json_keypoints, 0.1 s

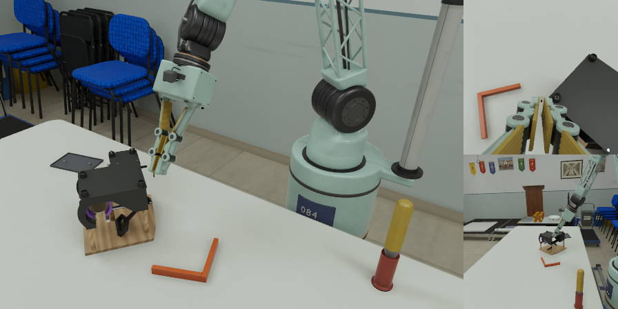R 527 -266 977, 53 0 -85, -1 -100 0, 6. Base. Camera 1098 312 1461, -73 -47 -49, -55 83 2
{"arm": {"points": [464.2, -265.6, 1079.5, 527.4, -252.6, 977.4, 527.2, -279.0, 977.4]}, "base": [0.0, 0.0, 0.000]}

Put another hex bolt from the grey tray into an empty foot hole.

{"arm": {"points": [469.2, -276.5, 1078.3, 532.7, -262.2, 976.6, 532.5, -288.9, 976.2]}, "base": [0.0, 0.1, 0.000]}
